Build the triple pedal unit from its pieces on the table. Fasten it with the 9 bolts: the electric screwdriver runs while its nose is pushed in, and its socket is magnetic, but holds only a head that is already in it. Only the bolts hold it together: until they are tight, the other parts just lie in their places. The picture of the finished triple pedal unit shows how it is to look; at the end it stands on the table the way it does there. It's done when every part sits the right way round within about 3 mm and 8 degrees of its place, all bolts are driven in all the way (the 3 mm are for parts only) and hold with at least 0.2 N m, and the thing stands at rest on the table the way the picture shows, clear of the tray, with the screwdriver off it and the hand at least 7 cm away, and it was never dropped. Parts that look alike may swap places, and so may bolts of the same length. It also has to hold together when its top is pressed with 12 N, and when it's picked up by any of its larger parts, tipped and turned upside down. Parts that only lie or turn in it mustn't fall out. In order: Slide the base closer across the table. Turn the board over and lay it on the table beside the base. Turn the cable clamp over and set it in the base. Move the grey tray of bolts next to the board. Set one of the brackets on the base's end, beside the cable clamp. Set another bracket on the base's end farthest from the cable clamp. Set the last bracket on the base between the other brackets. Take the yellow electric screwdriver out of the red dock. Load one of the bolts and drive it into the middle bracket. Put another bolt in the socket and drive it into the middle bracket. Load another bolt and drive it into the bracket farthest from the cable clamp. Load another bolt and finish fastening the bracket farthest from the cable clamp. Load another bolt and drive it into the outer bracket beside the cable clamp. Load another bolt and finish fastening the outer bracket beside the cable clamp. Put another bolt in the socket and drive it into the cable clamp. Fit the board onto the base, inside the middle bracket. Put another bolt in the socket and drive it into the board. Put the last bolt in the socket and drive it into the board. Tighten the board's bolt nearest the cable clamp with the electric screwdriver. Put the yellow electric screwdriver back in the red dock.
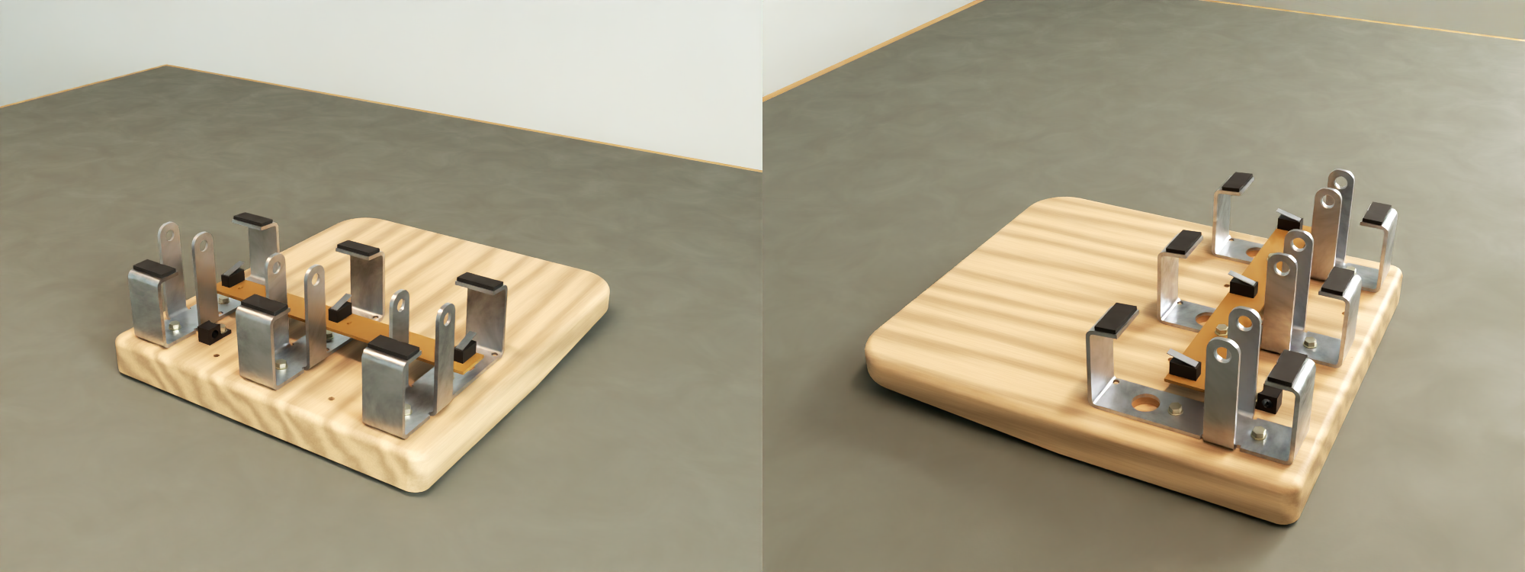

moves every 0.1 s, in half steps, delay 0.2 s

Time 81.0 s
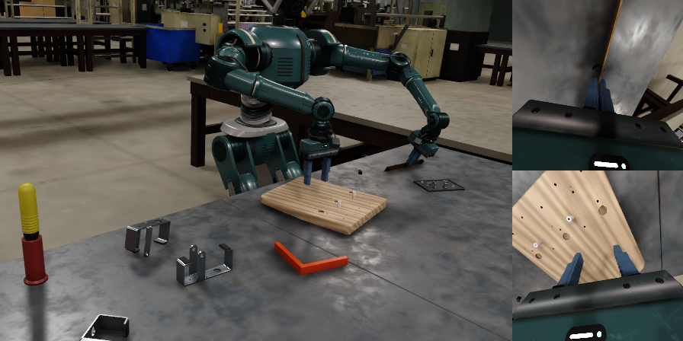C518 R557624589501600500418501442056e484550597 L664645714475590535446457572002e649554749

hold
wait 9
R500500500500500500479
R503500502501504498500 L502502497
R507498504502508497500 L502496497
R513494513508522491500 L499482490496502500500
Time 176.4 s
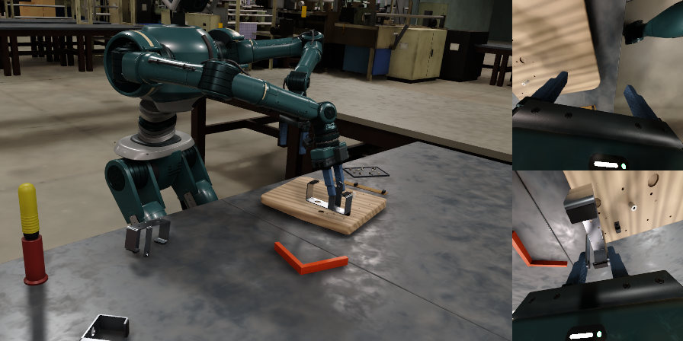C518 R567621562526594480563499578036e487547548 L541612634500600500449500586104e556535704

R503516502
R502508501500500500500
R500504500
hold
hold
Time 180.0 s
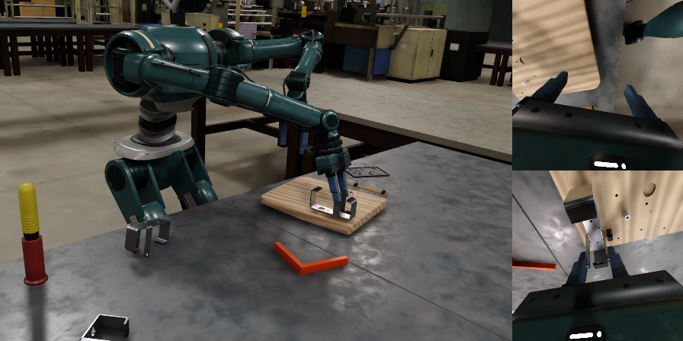C518 R570627564528594480558500582036e489551551 L541612634500600500449500586104e556535704

R500504500
hold
hold
hold
hold
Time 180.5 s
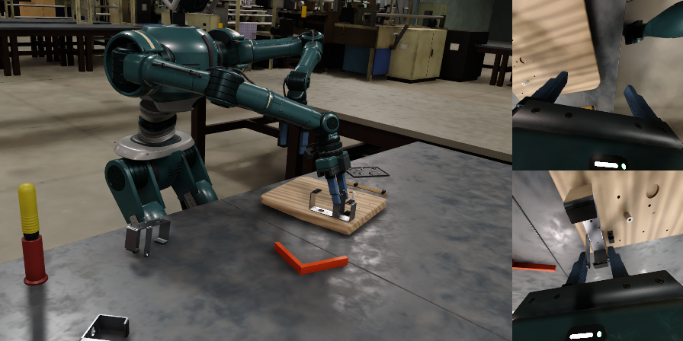C518 R570628564528594479558501582036e489552552 L541612634500600500449500586104e556535704

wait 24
R500500500500500500514
R500500500500500500509
hold
hold
hold
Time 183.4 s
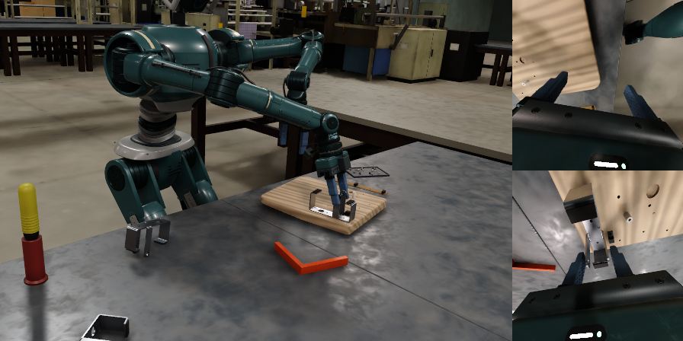C518 R570628564528594479558501582045e489552552 L541612634500600500449500586104e556535704

R500500500
R499496502
R498488503
R495478504
R488464507
R486452510
R488442511
R493446507
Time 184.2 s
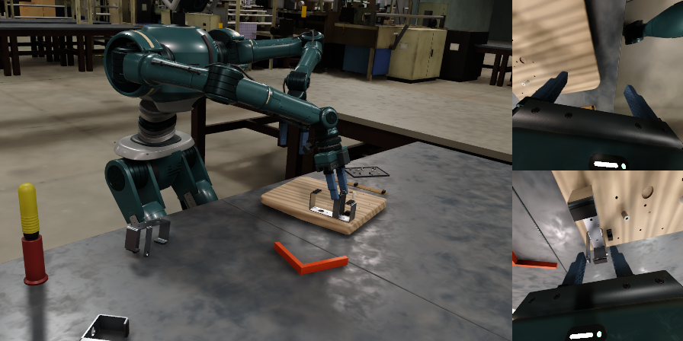C518 R569624565528594479558501582045e489549550 L541612634500600500449500586104e556535704

R496458502
R497476501
R500490500
hold
hold
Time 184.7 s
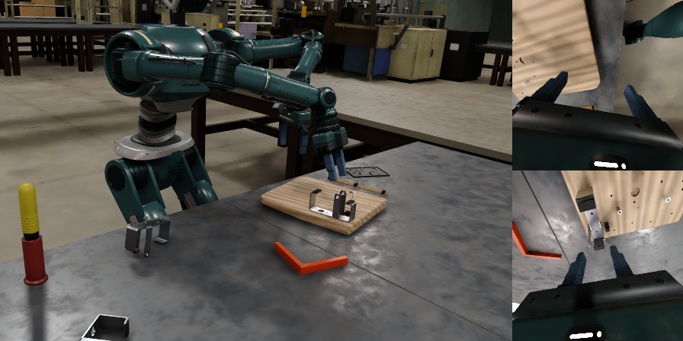C518 R567612567528594479558501582045e487542548 L541612634500600500449500586104e556535704

hold
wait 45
R500500500500500500504
R496500495
R490500489500502500500
R476504475500506500500
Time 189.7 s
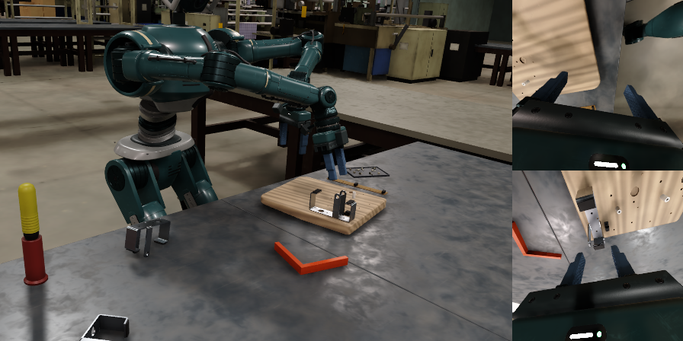C518 R567612567528594479558501582049e487542548 L541612634500600500449500586104e556535704

R459508460500510500500
R445510441500512500500
R434512429499514502500e449484443
R428514423501518503500
R428512423501518503500
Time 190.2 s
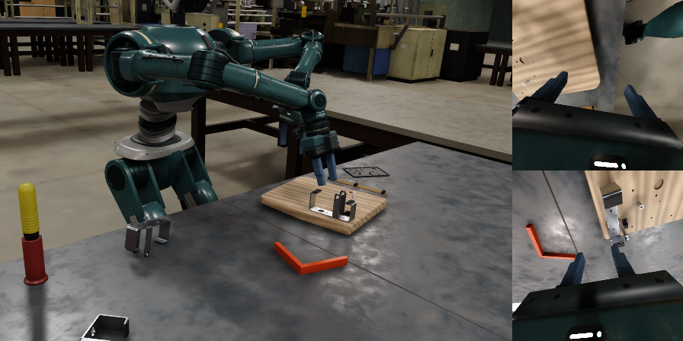C518 R557613556526594477564501577049e481540539 L541612634500600500449500586104e556535704

R427512424499518502500
R429508426499518502500
R429508426499518502500
R425510425499518502500
R425510425499518502500
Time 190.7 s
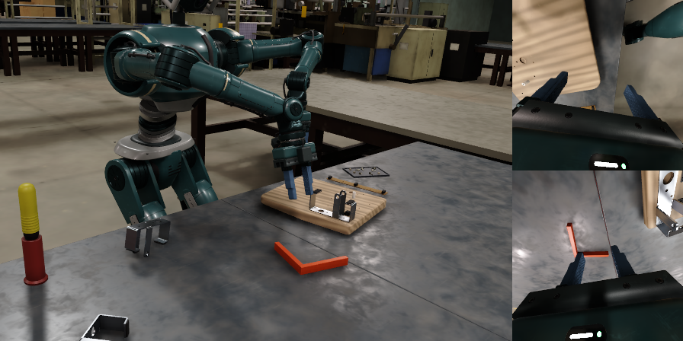C518 R538616536521594473576502565049e464538525 L541612634500600500449500586104e556535704

R427508424497516501500
R427510424497516501500e431498474
R426514426500518500500
R426514426498518499500
R425516428497518501500
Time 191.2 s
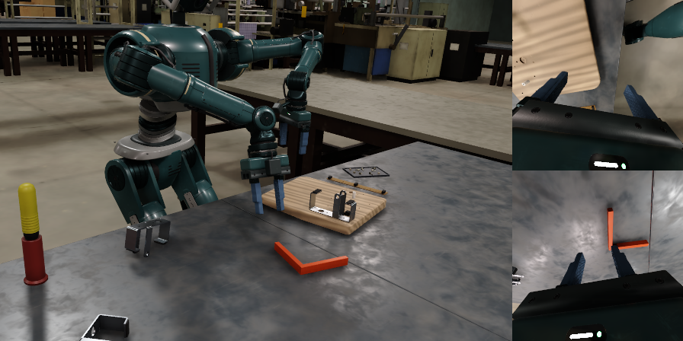C518 R520618518517594469584503554049e445538516 L541612634500600500449500586104e556535704

R425514425497518501500
R426512423497518501500
R427510422497518501500
R427510424497516501500
R427512424497516498500
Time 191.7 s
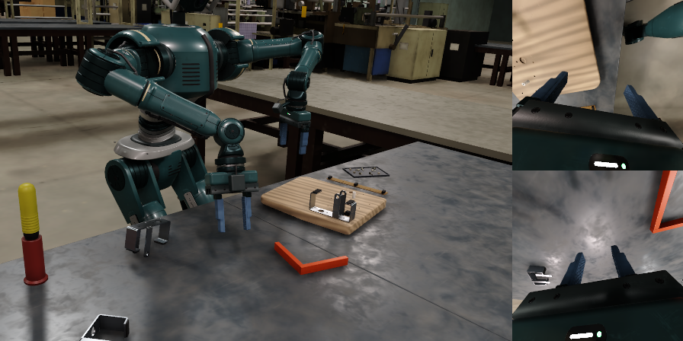C518 R498622495511593465593503537049e426541512 L541612634500600500449500586104e556535704

R427512422497518498500
R427510422496518500500
R427510424496518500500
R426512426496518500500
R427512424497516498500
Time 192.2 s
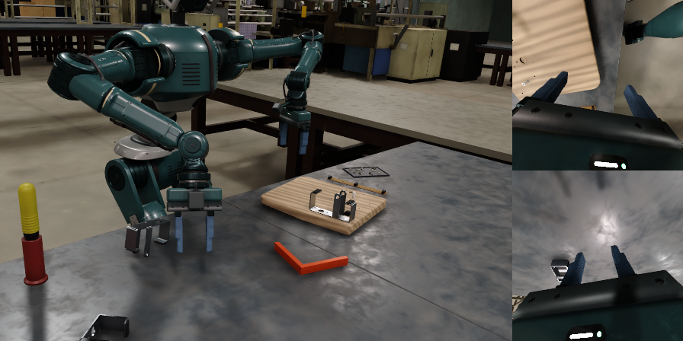C518 R478625475506592461598503522049e411544512 L541612634500600500449500586104e556535704

R427512424497516498500
R427512424496516500500
R427510424496518500500
R427510424494518498500
R429514426495516497500
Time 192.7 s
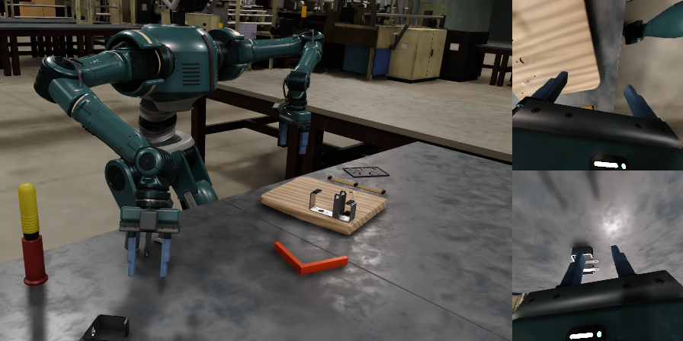C518 R458629454500590457600503506049e403546514 L541612634500600500449500586104e556535704

R434516429497514498500
R450518441496512500500
R464518456496508500500
R480516473
R492512487498502499500
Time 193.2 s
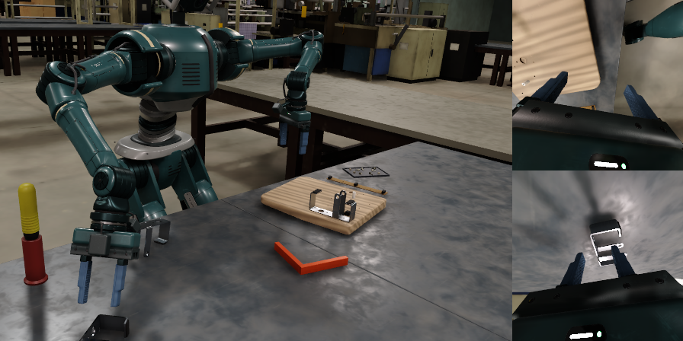C518 R442633436496589454600501493049e404549514 L541612634500600500449500586104e556535704

hold
hold
R500500500
hold
hold
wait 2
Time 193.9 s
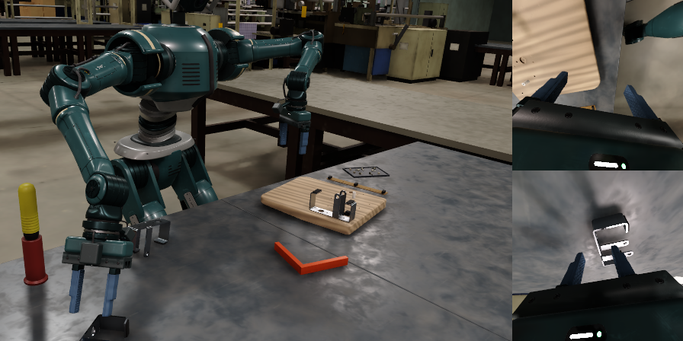C518 R440635434496588453600500492049e406551513 L541612634500600500449500586104e556535704

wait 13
R500500500500500500471
R499506497
R500514493
R500528486500502500500
R500538481
R498540482
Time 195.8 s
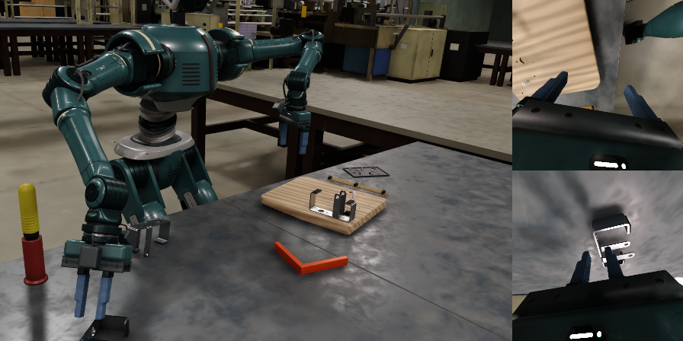C518 R440637433495588453600501491027e407552513 L541612634500600500449500586104e556535704

R498534484
R500520488
R502510494
hold
hold
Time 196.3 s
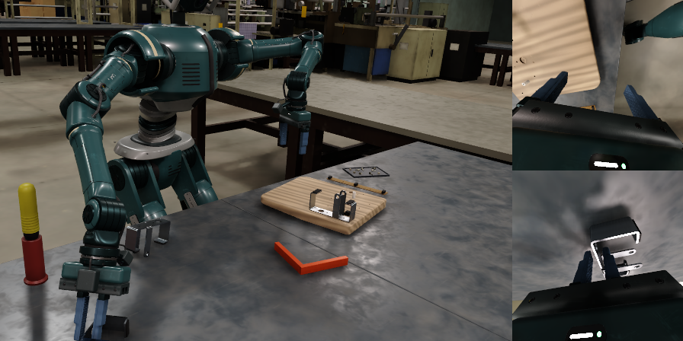C518 R440646429495588453600501491020e416559513 L541612634500600500449500586104e556535704

R498500499500500500480
hold
R500500500
hold
hold
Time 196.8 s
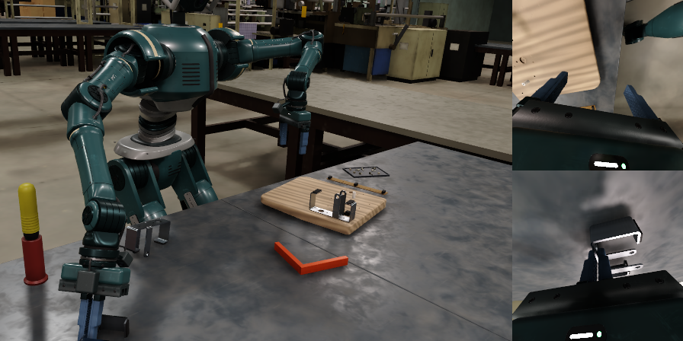C518 R440646428495588453600500491005e417560513 L541612634500600500449500586104e556535704

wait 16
L500500500500500500460
R500496500 L501496498497500501460
R500490500 L504490498493502503460
R505478508502498501500e492476497 L510474495480504509461
R512466518504496500500 L517456492467508514500
R524464540508492503500 L524442489455512518500
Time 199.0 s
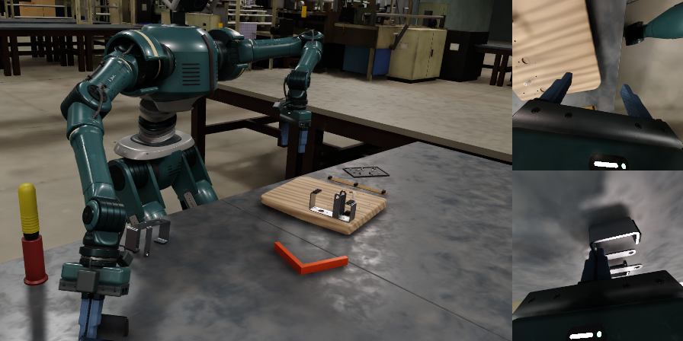C518 R440645428495589454600501491002e417559513 L541611634499600497449502586084e556535706

R533470564513488506500 L528434487447512523500
R544476583517484506500 L529426485443512522500
R549480594522482507500 L529422485441512521500
R550482599522480507500 L523436484449510517500
R550482599522480507500 L514458478461508513500
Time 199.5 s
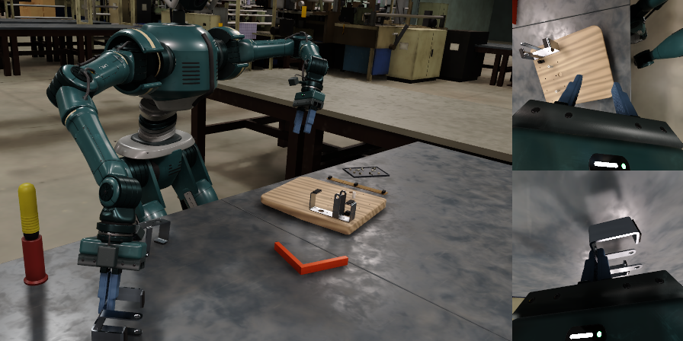C518 R446637441495592462600505500002e409550513 L547596631480589458455530584054e547539727

R553480599523480505500 L503486473476506508500
R555478600523480505500 L494508472488502504500
R555478600521480504500 L490516479
R556480598522478502500 L493512488
R555480600523478501500 L498506496
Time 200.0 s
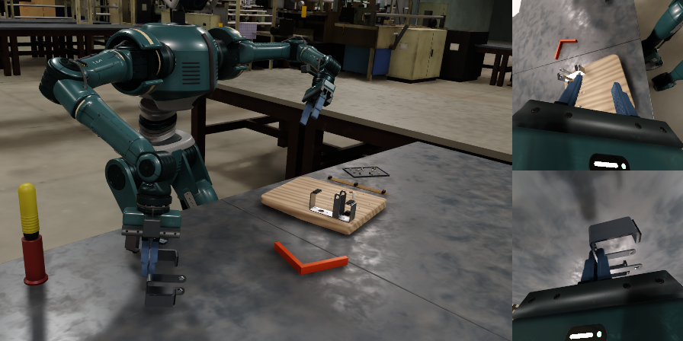C518 R460632468495598480598509520002e406547513 L550587625469569435456550574054e544543732

R554478601523478501500 L498504499
R552478600522478500500
R553480599522480500500
R552480600522480500500
R554478601523478498500e538492496
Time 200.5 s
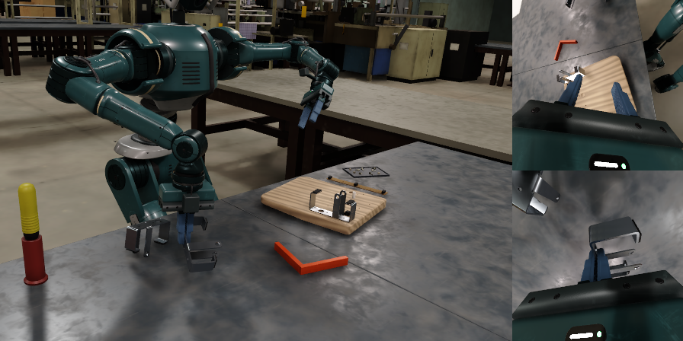C518 R474627494495600499591505540002e410546512 L549589624469569434456550574054e545544731

R552478603524478496500
R554478601522480495500
R552480600522480495500e546498499
R550480599522480495500
R550480599522480492500
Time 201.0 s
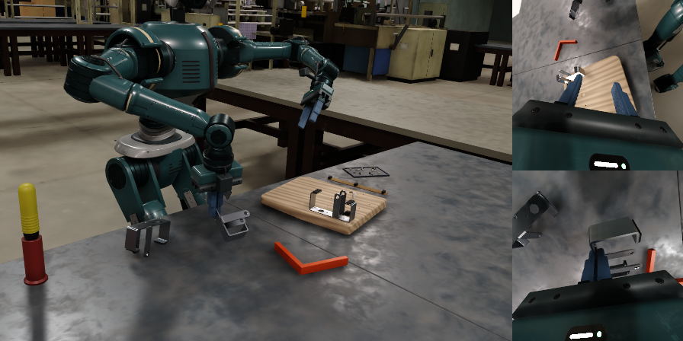C518 R488621521495598518582494557002e420545512 L549589624469569435456550574054e545543731

R551480597522480492500e552502505
R553478594522482492500
R555478595523482491500
R554478597521482490500e558508514
R551476597521482490500 Le499508502
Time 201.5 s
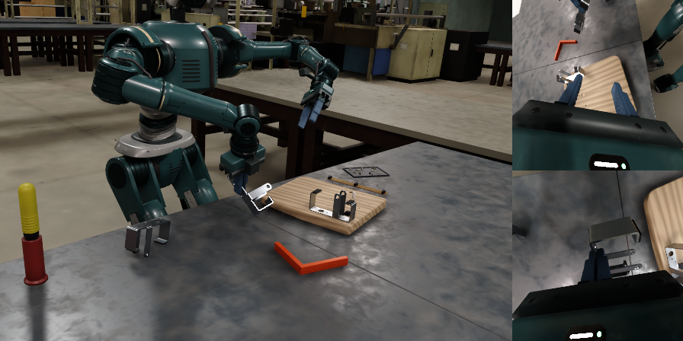C518 R502616547495593536569477568002e435545513 L549589624469569435456550574054e545542730

R550476596522482488500e557510518
R548476595522482488500
R551472595521484485500
R550478596523484486500 L500502500
R550476596521484485500e560518532
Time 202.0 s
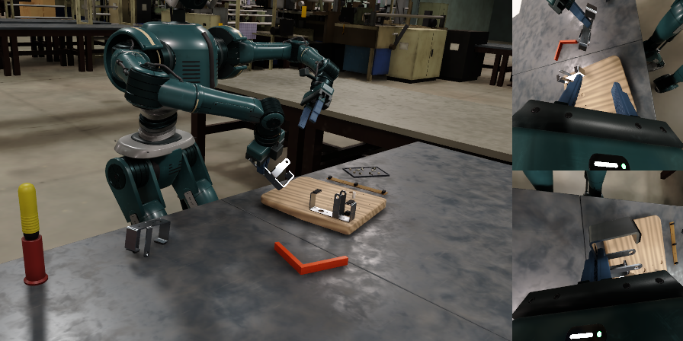C518 R516610573496585553554457573002e451548517 L549589623469569434456550574054e545543731

R551476597521484485500
R547476590519486486500
R538478577518490488500
R526486552513494492500
R517492530508496495500
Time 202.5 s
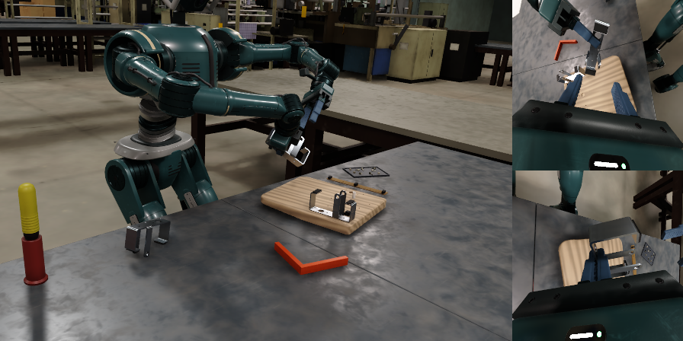C518 R529605599496573568536438569002e467554527 L549589624469569435455550574054e545544731

R508496513505498496500
hold
hold
hold
hold
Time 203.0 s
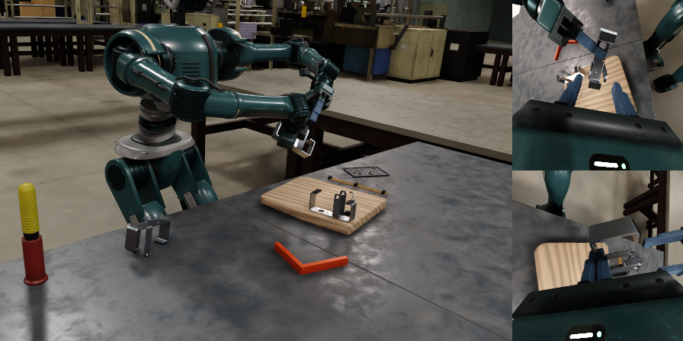C518 R533603607497569573531431566002e471557531 L549589623469569435456550574054e545544731

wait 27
L498502499
L496508495
L493516486
L488524478498502499500e512498482
L487528472
L487526475
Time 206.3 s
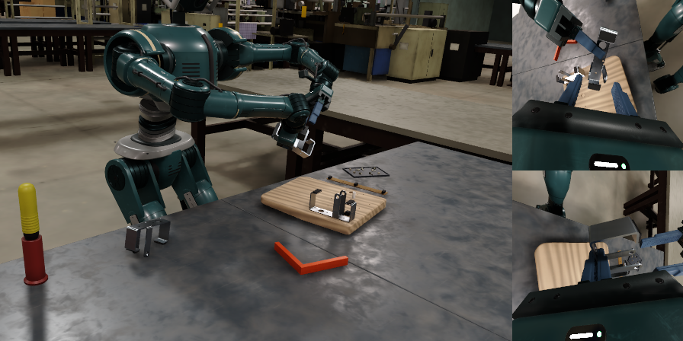C518 R533603607497569573531431566002e471557530 L548591622469569435455550574054e546545729

L490522479
L494514484
L495510490
hold
L498502499
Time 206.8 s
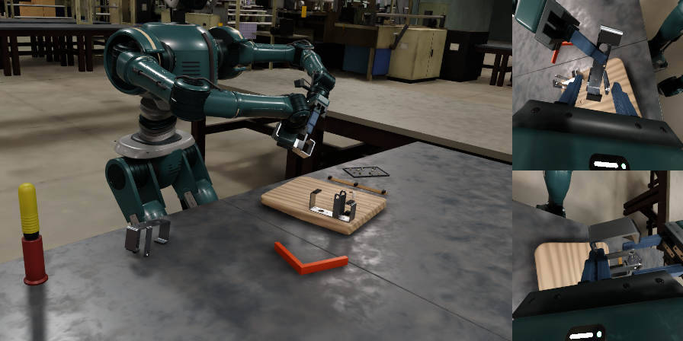C518 R533603607497569573531431566002e471556531 L546597616468568434456551574054e549545724

L500500500500500500460
L500500500500500500460
L500500500500500500460
L500500500500500500460
L500500500500500500464
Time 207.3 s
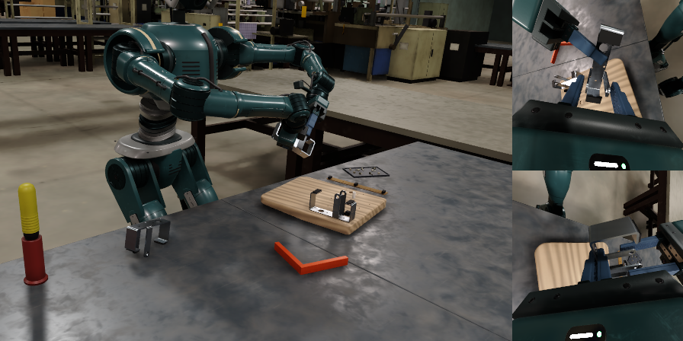C518 R533603607497569573531431566002e471556531 L545598615468568434456551574044e550546723

hold
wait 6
R500500500500500500515
R500500500500500500512
R500500500
hold
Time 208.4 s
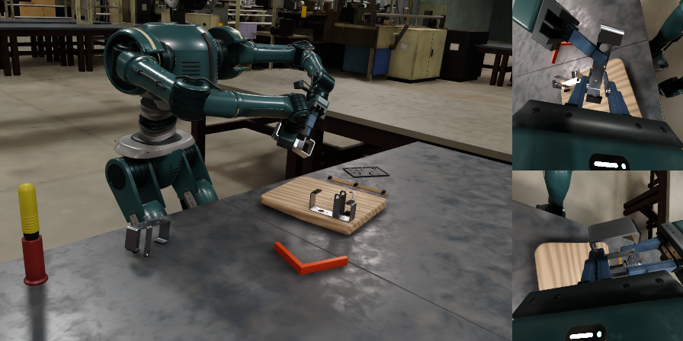C518 R533603607497569573531431566003e471556531 L545598615468568434456551574036e550546723

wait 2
R500500500
R500498496
R501492491
R500482481
R500474471
R500468467
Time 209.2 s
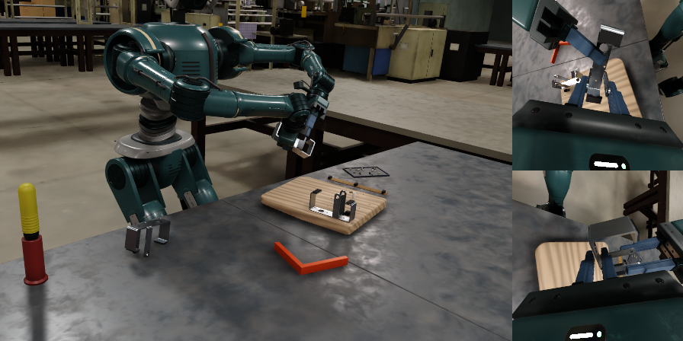C518 R533602606497569573531431566014e471556530 L545598615468569434456551574036e550546723

R501468469
R501478477
R500488486
R499494494
hold
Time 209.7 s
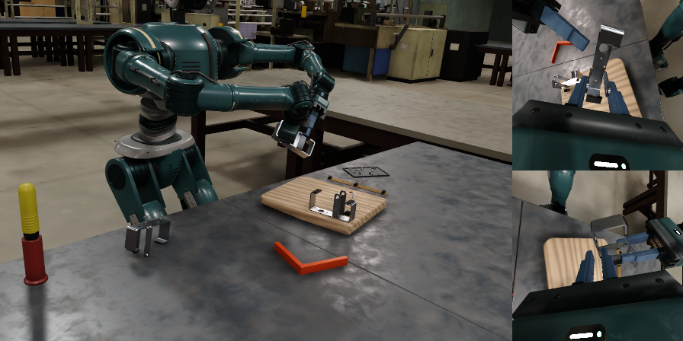C518 R533595598497569573531432566014e468553528 L545598615468569434456551574036e550546723

hold
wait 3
B500500498
B500502489
B500504475
B500507460
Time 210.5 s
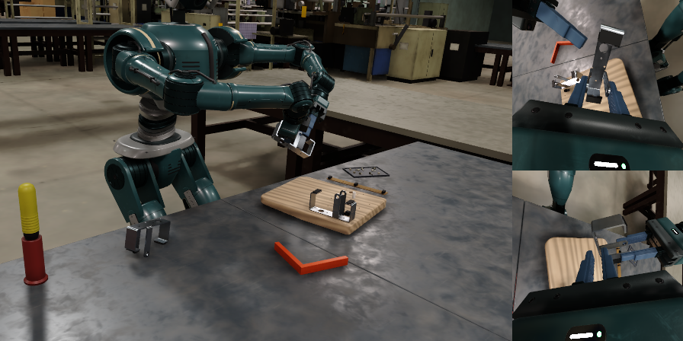C518 R533594597497569573531432566014e467553527 L545598615468569434457551574036e550546723

B501509448
B501511438
B501512431
B501512427
B501512427
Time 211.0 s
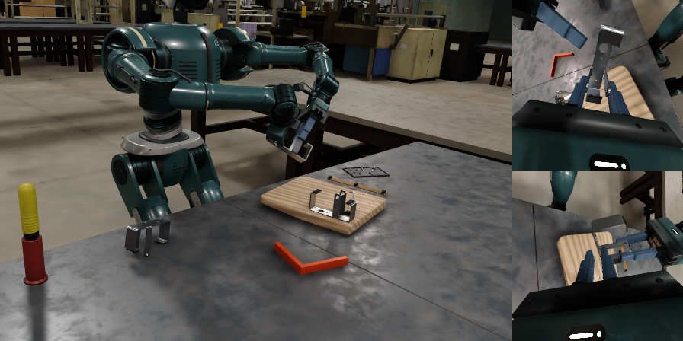C518 R527594587509569572541432560014e451553528 L542598602458569440469551580036e563546708

B501512429
B500511435
B500510444
B500508455
B501505468
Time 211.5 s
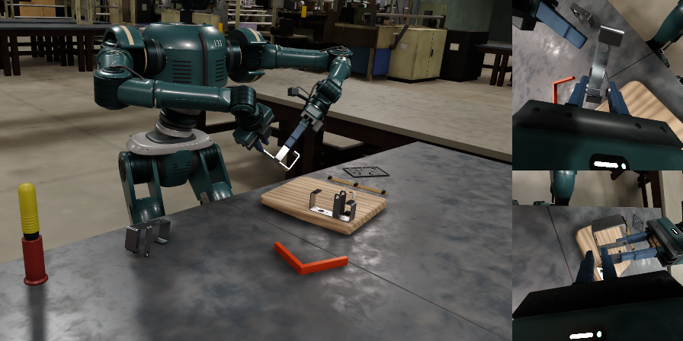C518 R513594571527569567555431547014e424553534 L531598582444569453491551586036e580546678

B501503483
hold
hold
hold
hold
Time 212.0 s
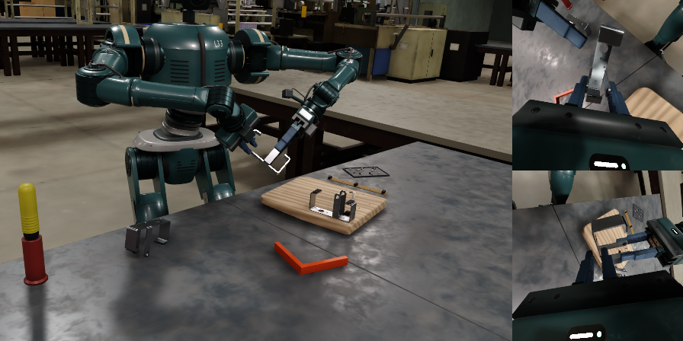C518 R506594566534569564560431541014e414553538 L526598575440569459500551586036e584546666

hold
hold
hold
hold
hold
hold
L500500500
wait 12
L502498501500500500500
R495498497499502502500 L505500503501500498500
R485498490498504506500 L515504507500502496500
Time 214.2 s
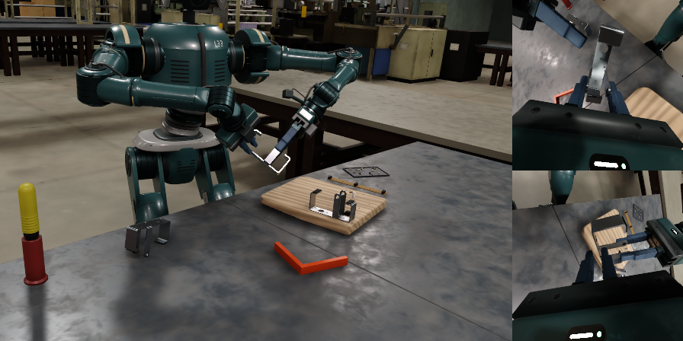C518 R506594566534569564560431542014e414553538 L526598575440569459500551586036e584546666

R470496476495508511500 L535512516502504489500
R453492462494514517500 L556518524505508482500
R433488449489518524500 L575520532506510476500
R422488445487520527500 L585522538508512472500
R428488449489520524500e448460502 L593526541510512470500
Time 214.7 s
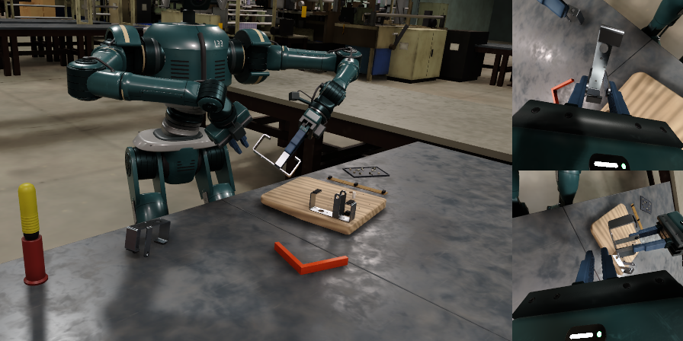C518 R498593560532574559570440539014e409549538 L535601579446576464509548587036e584545669

R442492460491516521500 L598530540510514470500e500492519
R464494474494510513500 L598530540511514472500
R483498486496506507500 L597528539511514472500
R491502496 L595530540512516470500
L598528540514516471500
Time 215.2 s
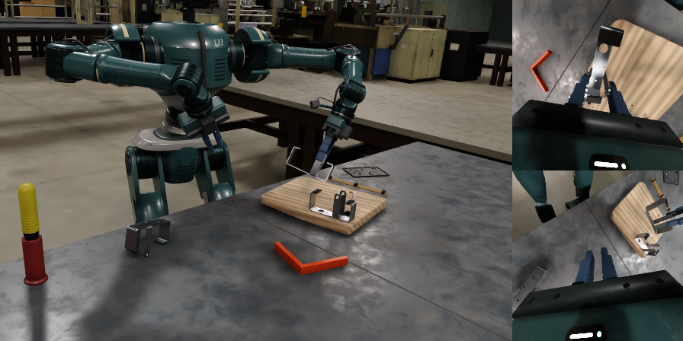C518 R484590549526584548584456532014e397540538 L560608590465591477531535589036e584544675

R500500500 L598526540515516474500
L599526538515516474500e501496498
Re500508500 L597528539515516474500
L587526535514514475500e500498496
R500500500 L567530529510510480500
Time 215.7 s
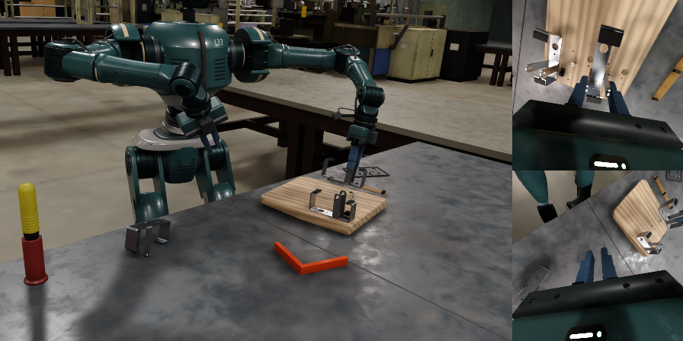C518 R483590549525584547585457532014e397539538 L587616600487599493550513585036e584544677

L546528518506508487500
L524532511504506493500
L511524502
L502514501
L499506502
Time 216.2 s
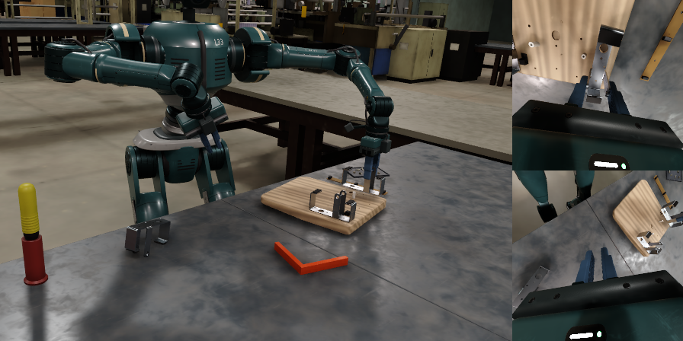C518 R483590549525584547585457532014e397540538 L600624606500600500558500581036e584545675

L500502500
L500500500
hold
hold
hold
hold
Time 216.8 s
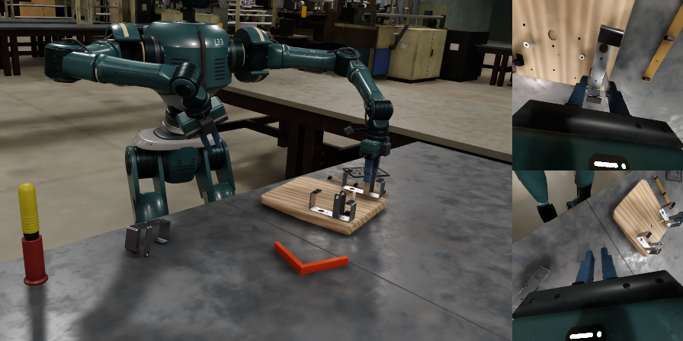C518 R483590549525584547585457532014e397540538 L600625606500600500558500581036e584546675

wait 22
L500500500
L499504502
L499508502500498500500
L499508502
L500508500
L500506500
L500504500
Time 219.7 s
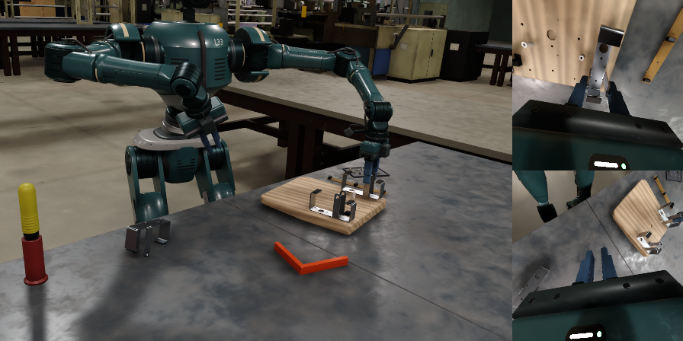C518 R483590549525584547585457532014e397540538 L600627606500600500557500582036e584546674

L500502500
hold
hold
hold
hold
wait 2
